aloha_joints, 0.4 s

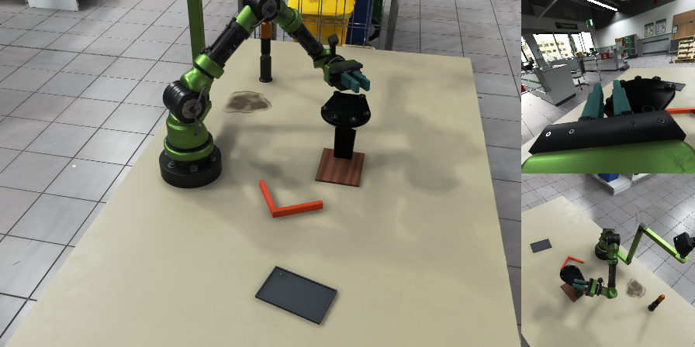R joints -45 43 4 95 -133 132 -90, 431 163 228, 56 -82 9, -82 -57 0, 20. Camera 465 -1109 898, -19 77 -61, 97 23 -1
[-0.793, 0.759, 0.062, 1.658, -2.323, 2.305, -1.565, 0.21]

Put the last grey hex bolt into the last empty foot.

[-0.603, 0.548, 0.232, 1.690, -2.065, 2.150, -1.590, 0.25]
